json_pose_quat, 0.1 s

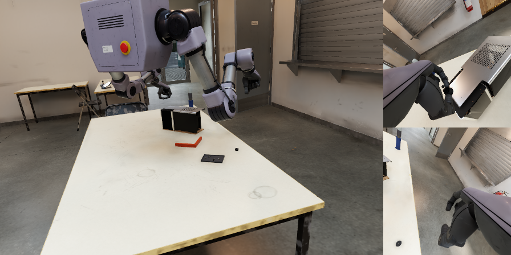R 482 -328 315, 1 0 -100, 100 0 1, 20, tips 15 22 109, 23 70 109, 5 44 74, -11 40 66, -27 38 59. L 630 315 224, 1 0 -100, -93 36 -1, 8, tips 16 -28 108, 22 -58 109, 5 -45 65, -12 -42 58, -28 -40 53. Base. Camera -772 -691 591, 82 47 -33, 48 -88 -7
{"right": {"position": [0.482, -0.328, 0.315], "rotation": [0.003, 0.706, 0.708, 0.004], "gripper": 0.020, "thumb": [0.015, 0.022, 0.109], "index": [0.023, 0.070, 0.109], "middle": [0.005, 0.044, 0.074], "ring": [-0.011, 0.040, 0.066], "little": [-0.027, 0.038, 0.059]}, "left": {"position": [0.630, 0.315, 0.224], "rotation": [0.003, -0.566, 0.824, -0.002], "gripper": 0.008, "thumb": [0.016, -0.028, 0.108], "index": [0.022, -0.058, 0.109], "middle": [0.005, -0.045, 0.065], "ring": [-0.012, -0.042, 0.058], "little": [-0.028, -0.040, 0.053]}, "base": [0.000, 0.000, 0.000]}

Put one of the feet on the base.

{"right": {"position": [0.481, -0.329, 0.315], "rotation": [0.004, 0.706, 0.709, 0.003], "thumb": [0.015, 0.022, 0.108], "index": [0.023, 0.071, 0.109]}, "left": {"position": [0.628, 0.313, 0.223], "gripper": 0.000, "thumb": [0.016, -0.030, 0.107], "index": [0.022, -0.054, 0.107], "middle": [0.005, -0.045, 0.066], "ring": [-0.011, -0.041, 0.058], "little": [-0.027, -0.039, 0.053]}, "base": [0.008, 0.008, -0.005]}
